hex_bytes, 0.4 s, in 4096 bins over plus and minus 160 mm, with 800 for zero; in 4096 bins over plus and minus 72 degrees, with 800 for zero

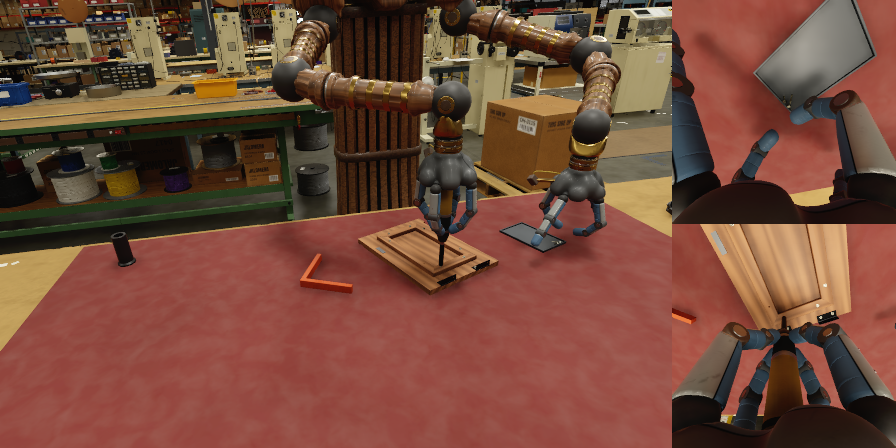R 230 446 865, 1 100 -1, 82 -1 -58, 24, tips 0 -21 177, 22 1 177, 0 22 177, -21 1 178. L 596 542 983, 0 100 0, -55 0 84, 30, tips 0 25 163, 146 0 157, 0 -25 163, -146 0 157. Base. Camera 589, -2 44 90, 100 5 0

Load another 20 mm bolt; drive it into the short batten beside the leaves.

800800800800800800F3E800800800800800800800800800800800800800800800800800800D95800800800800800800800800800800800800800800800
